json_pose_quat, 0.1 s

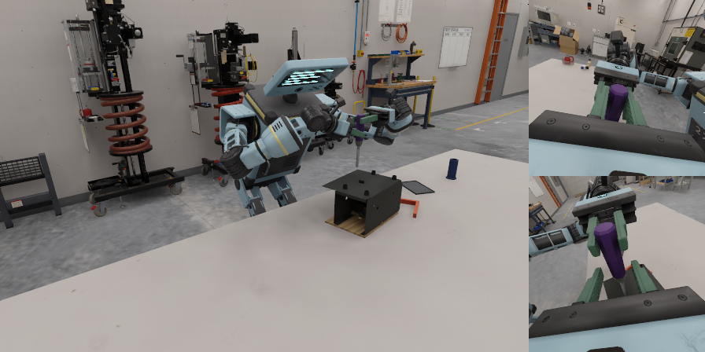R 537 -4 342, 8 92 -37, 100 -9 0, 50. L 538 11 390, -9 -99 -8, -100 9 0, 27. Base. Camera 1352 -924 624, -79 50 -35, 54 84 -4
{"right": {"position": [0.537, -0.004, 0.342], "rotation": [0.379, -0.611, -0.559, -0.413], "gripper": 0.050}, "left": {"position": [0.538, 0.011, 0.390], "rotation": [0.500, 0.498, -0.542, 0.456], "gripper": 0.027}, "base": [0.000, 0.000, 0.000]}

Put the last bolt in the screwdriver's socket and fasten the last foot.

{"right": {"position": [0.538, 0.009, 0.343], "rotation": [0.380, -0.611, -0.559, -0.412], "gripper": 0.049}, "left": {"gripper": 0.000}}
